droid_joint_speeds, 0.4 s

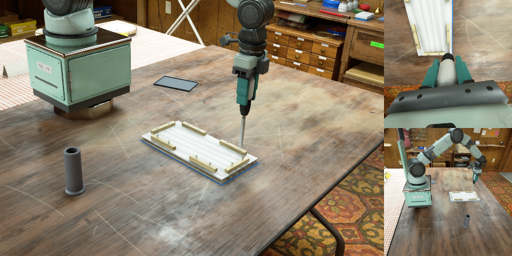R joints -17 50 -5 80 4 51 4, 557 112 185, -1 0 -100, -12 99 0, 35. Camera 1155 -823 655, -57 68 -46, 75 66 5

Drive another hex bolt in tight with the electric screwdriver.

[0.17, 0.17, 0.00, -0.40, -0.01, 0.23, -0.14, 0.74]
